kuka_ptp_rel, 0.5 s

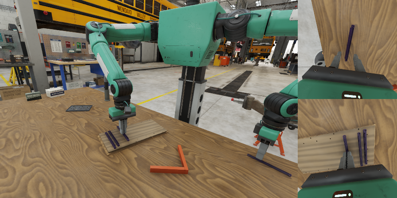R joints 84 14 -126 89 -97 53 6, 533 -44 804, -1 0 -100, 96 -28 -1, 3. L joints 25 90 -82 123 -129 45 129, 261 467 798, 1 -1 -100, 98 -18 1, 40. Torso joints 731. Base. Camera 883 384 1155, -74 -59 -33, -64 77 4

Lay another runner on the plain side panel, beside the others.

R: PTP_REL {A1 -0.83, A2 -0.33, A3 -0.56, A4 -0.28, A5 -1.93, A6 -1.02, A7 1.32}
R: GRIP(0.0)
L: PTP_REL {A1 0.00, A2 -0.06, A3 0.01, A4 -0.04, A5 0.00, A6 0.01, A7 0.00}
